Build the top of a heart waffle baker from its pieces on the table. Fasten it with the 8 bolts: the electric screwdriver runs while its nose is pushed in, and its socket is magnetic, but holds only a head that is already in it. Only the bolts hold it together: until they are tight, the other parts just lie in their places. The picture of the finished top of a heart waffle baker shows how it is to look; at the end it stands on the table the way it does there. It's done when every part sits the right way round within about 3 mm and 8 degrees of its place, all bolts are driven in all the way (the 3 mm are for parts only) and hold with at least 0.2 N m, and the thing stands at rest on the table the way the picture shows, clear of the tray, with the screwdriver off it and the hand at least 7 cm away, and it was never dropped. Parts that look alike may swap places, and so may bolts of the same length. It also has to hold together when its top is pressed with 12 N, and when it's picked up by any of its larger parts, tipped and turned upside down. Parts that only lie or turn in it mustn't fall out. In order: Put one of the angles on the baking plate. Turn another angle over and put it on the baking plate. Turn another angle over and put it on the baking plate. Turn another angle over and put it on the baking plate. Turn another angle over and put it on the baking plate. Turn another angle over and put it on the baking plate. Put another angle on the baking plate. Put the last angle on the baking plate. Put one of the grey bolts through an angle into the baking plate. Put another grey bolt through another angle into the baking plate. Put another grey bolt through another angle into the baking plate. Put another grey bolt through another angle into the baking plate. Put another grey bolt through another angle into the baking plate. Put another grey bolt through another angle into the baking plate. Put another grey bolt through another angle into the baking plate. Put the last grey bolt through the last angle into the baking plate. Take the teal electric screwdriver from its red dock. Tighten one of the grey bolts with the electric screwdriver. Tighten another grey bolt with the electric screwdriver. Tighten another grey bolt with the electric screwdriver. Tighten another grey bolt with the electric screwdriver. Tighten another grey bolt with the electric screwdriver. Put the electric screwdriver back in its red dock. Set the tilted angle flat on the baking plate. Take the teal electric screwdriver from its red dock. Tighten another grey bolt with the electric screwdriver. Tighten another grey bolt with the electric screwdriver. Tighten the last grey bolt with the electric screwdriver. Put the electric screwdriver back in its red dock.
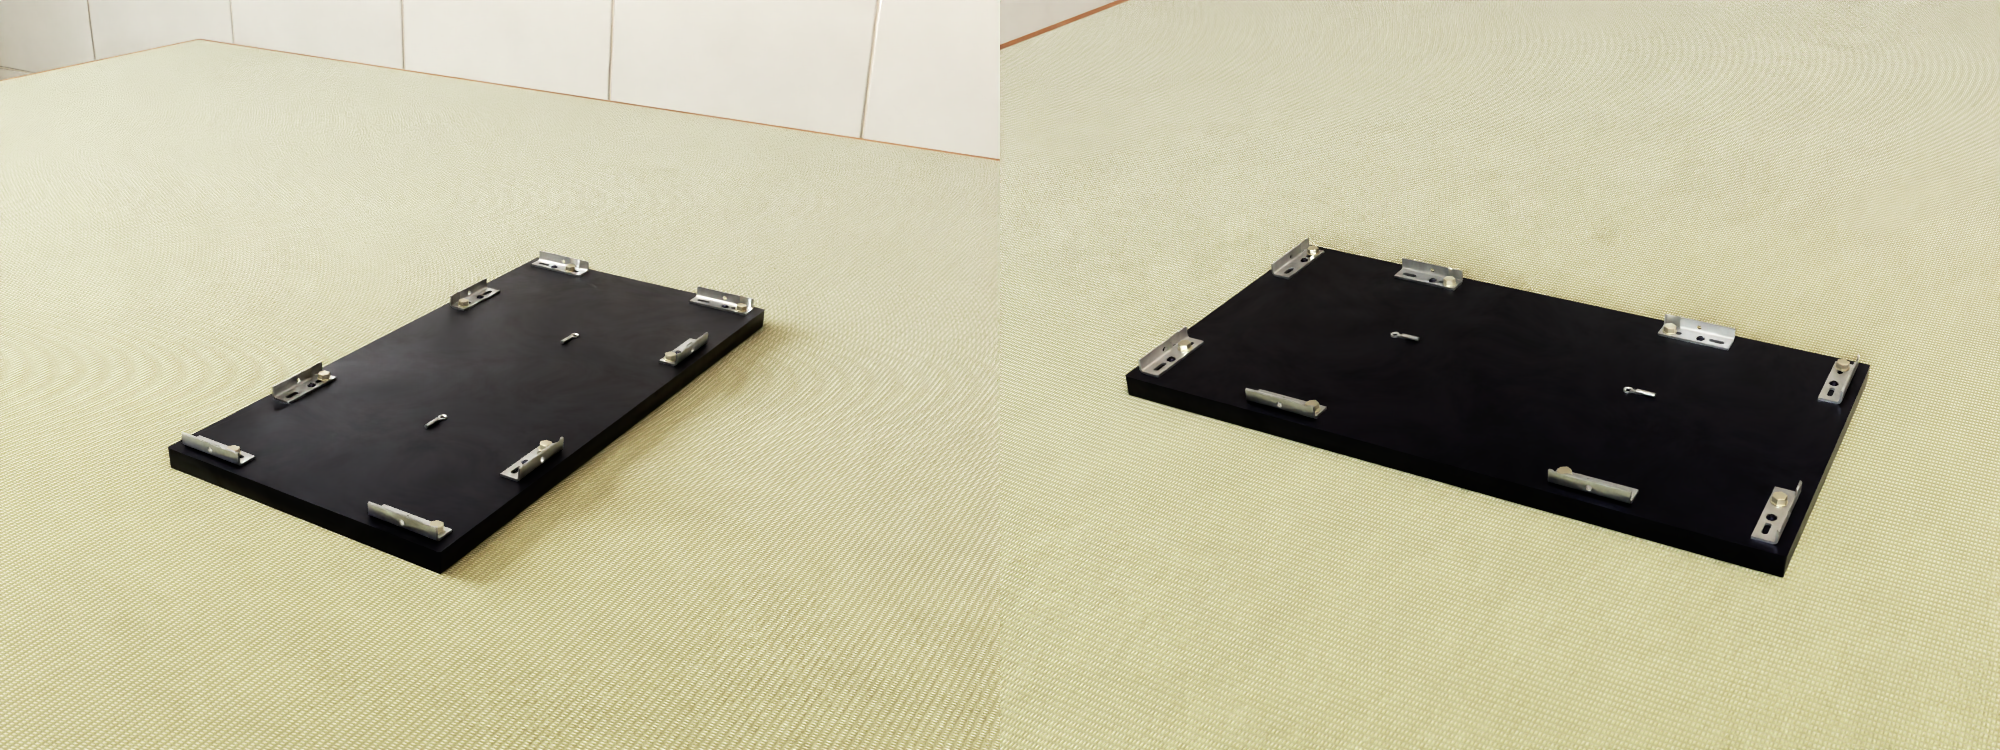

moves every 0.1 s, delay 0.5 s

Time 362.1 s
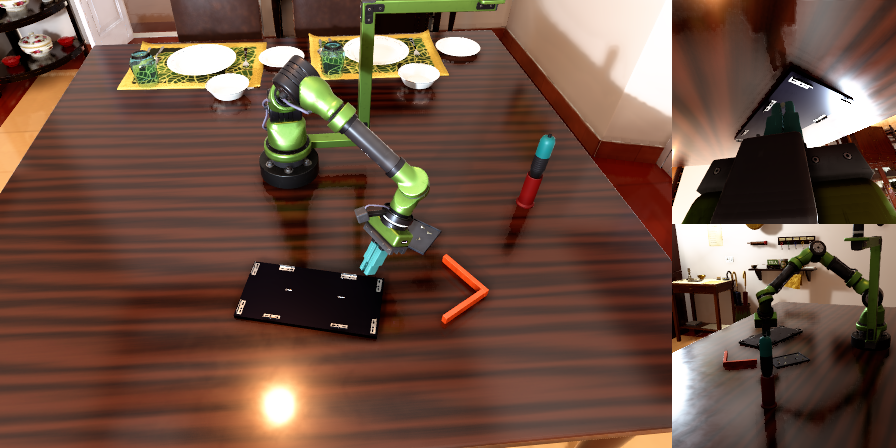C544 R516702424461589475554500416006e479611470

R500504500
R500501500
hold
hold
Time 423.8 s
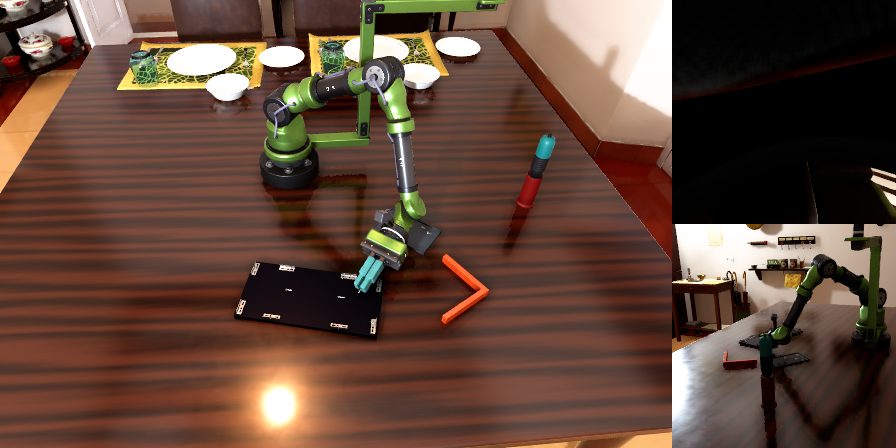C544 R512707416446533423582500442006e525621496

Re504502505
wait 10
R500499500
R500495500e494493497
R500487500502502498500e487485494
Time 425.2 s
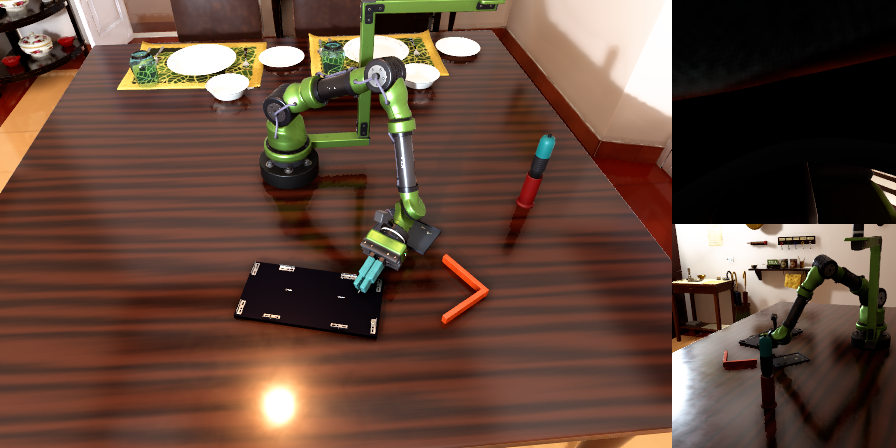C544 R512707416445533423582500442006e526622497

R500481501504504497500e481479494
R500483503508508494500
R501490505512514489500
R502497506516519484500
R502502508517522480500
R504505508516523477500
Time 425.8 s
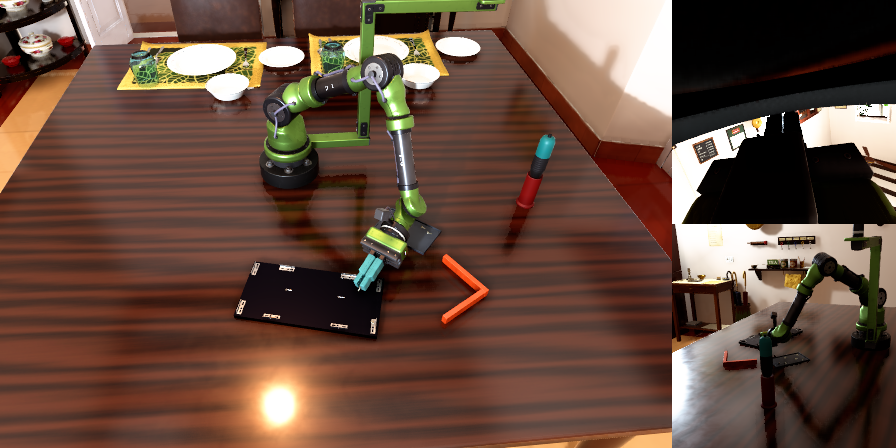C544 R512704416445535424581500441006e523619496

R506506508515523476500
R507505508513524475500
R508504507510524474500
R509503506507524473500
